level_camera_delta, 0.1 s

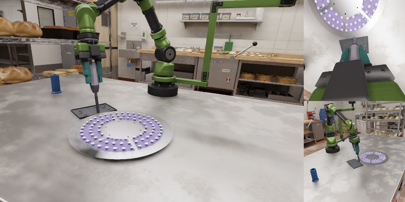R -201 133 635, 13 98 -15, -73 0 -68, 30. Camera 263, 2 30 95, 100 -5 0

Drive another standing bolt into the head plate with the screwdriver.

R502485499500499499470
